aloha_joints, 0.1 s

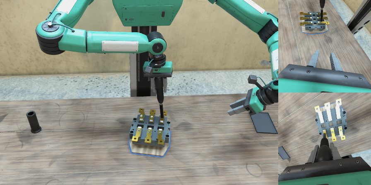R joints 75 19 -96 112 -110 79 -70, 442 33 245, 3 12 -99, -26 -96 -12, 35. L joints 45 51 -54 79 -72 92 -101, 545 315 210, -35 -60 -72, -87 49 1, 36. Torso joints 791. Camera 1298 -93 864, -80 4 -60, 5 100 0
[0.783, 0.893, -0.941, 1.379, -1.259, 1.600, -1.756, 0.32, 1.308, 0.329, -1.676, 1.949, -1.912, 1.373, -1.225, 0.32, 0.791]

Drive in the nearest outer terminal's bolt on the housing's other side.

[0.783, 0.893, -0.941, 1.378, -1.259, 1.600, -1.758, 0.32, 1.311, 0.311, -1.676, 1.933, -1.905, 1.383, -1.224, 0.00, 0.791]
